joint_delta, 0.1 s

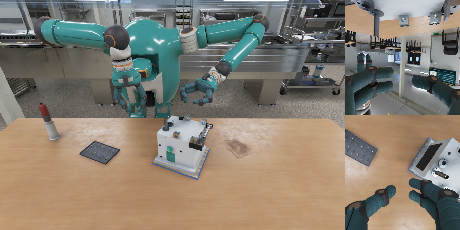R joints 115 38 -80 82 -72 85 147, 489 14 264, -3 9 -100, -20 98 9, 20, tips 0 -19 145, 12 18 147, -12 18 146. L joints 90 105 -100 137 119 18 -123, 470 212 279, 74 -63 -24, 65 76 0, 26, tips 0 22 129, 12 -21 131, -12 -21 131. Torso joints 457. Base. Camera 1079 156 607, -84 0 -54, 0 100 0

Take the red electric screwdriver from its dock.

R500500500501500500501501t500500500i500500500m500499500 L499501500500498500502499t500500500i500500500m500500500 B504467500
